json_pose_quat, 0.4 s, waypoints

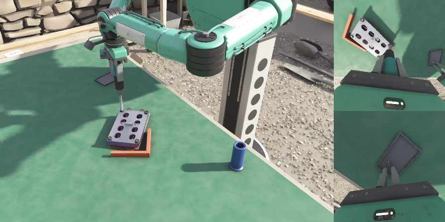R 420 -339 792, 0 0 -100, 87 -50 0, 12. L 549 -28 954, -1 0 -100, -16 -99 0, 34. Base. Camera 975 887 1527, -46 -66 -59, -82 57 0
{"right": {"position": [0.420, -0.339, 0.792], "rotation": [0.001, 0.866, 0.500, -0.001], "gripper": 0.012}, "left": {"position": [0.549, -0.028, 0.954], "rotation": [0.001, 0.997, -0.082, -0.004], "gripper": 0.034}, "base": [0.000, 0.000, 0.000]}

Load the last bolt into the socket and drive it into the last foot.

{"right": {"position": [0.420, -0.338, 0.792]}, "left": {"position": [0.548, -0.028, 0.958], "rotation": [-0.002, 0.997, -0.082, -0.004], "gripper": 0.024}}
